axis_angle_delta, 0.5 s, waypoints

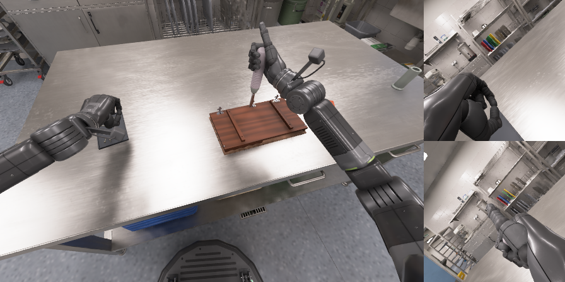R 651 -123 233, 34 94 5, 93 -34 14, 0, tips 66 94 80, 22 36 69, 5 31 62, -11 28 59, -27 38 71. L 569 266 73, 48 0 -88, -88 7 -48, 0, tips 18 -39 106, 19 -52 108, 6 -44 71, -10 -41 63, -21 -40 57. Base. Camera 156 -4 489, 58 -5 -81, -6 -100 1

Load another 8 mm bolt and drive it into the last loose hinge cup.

right position: -1.7 -0.3 0.3; rotation: 0.25 -0.97 0.01 5.0; thumb: -0.3 0.1 0.0; index: 0.0 0.2 -0.6; middle: 0.0 0.5 -0.5; ring: 0.0 0.3 -0.5; little: 0.0 0.1 -0.3
left position: 0.0 -1.5 1.8; rotation: 0.38 -0.55 -0.74 22.6; gripper: 0.0; thumb: 0.0 0.0 0.0; index: 0.0 0.1 0.0; middle: 0.0 0.0 0.0; ring: 0.0 0.0 0.0; little: 0.0 0.0 0.0
base: 0.0 0.0 0.0
